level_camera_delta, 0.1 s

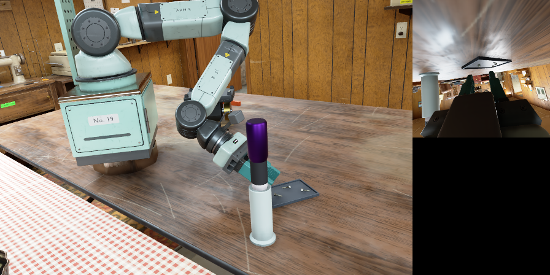R 102 365 686, 73 56 -39, 48 0 88, 36. Camera 408, -4 35 94, 99 10 0

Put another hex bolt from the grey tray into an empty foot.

R501501499500500500475
